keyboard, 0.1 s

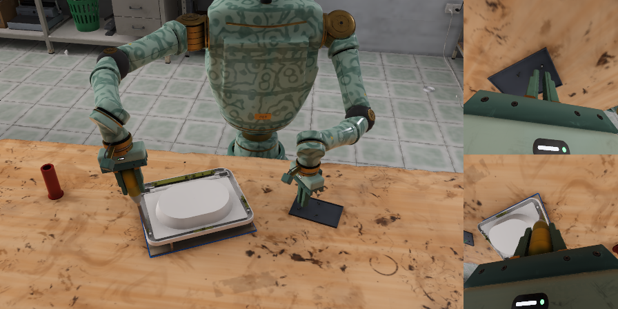R -253 740 840, 14 99 -7, -98 13 -14, 33. L 217 903 965, 0 100 0, -45 0 89, 10. Base. Camera 937, 0 60 80, 100 0 0

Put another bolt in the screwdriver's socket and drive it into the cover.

R> d2 s1 j1 x33
